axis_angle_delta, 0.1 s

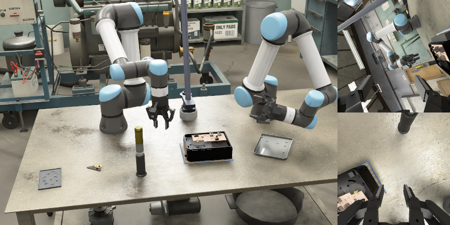R 398 -196 172, 0 1 -100, -45 -89 -1, 43. L 354 253 205, -25 -93 27, 43 -35 -83, 85. Camera 2127 -376 1045, -90 11 -43, 14 99 -3

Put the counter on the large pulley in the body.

right position: 0.9 -4.9 -0.6; rotation: -0.12 0.03 -0.99 5.5
left position: 0.0 0.0 0.0; rotation: 0.53 -0.35 -0.77 0.1
